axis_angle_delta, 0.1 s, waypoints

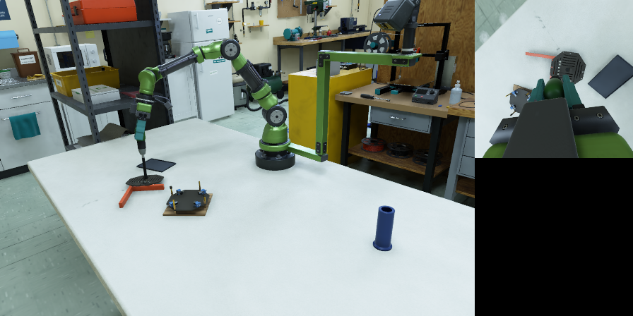R 492 -214 203, 36 3 -93, -34 -93 -16, 36. Camera 946 965 590, -56 -73 -38, -77 63 -6

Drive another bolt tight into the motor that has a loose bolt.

position: -0.1 -0.1 0.6; rotation: 0.03 -0.98 -0.19 0.1; gripper: 0.0
